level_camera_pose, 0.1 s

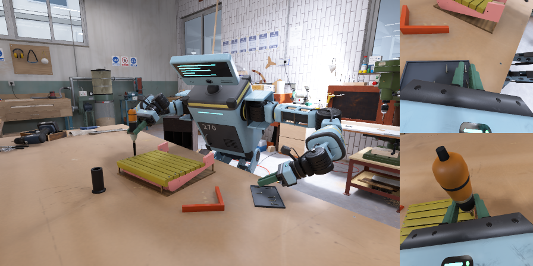R -299 211 990, -50 56 -66, -80 -1 60, 35. L 229 362 784, -80 51 32, 38 0 93, 13. Base. Camera 1153, 0 22 98, 100 0 0
R425553498450556434420499560035 L557590446420551532538500593013 B500500500

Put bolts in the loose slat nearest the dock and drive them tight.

R425554498450556434420499560000
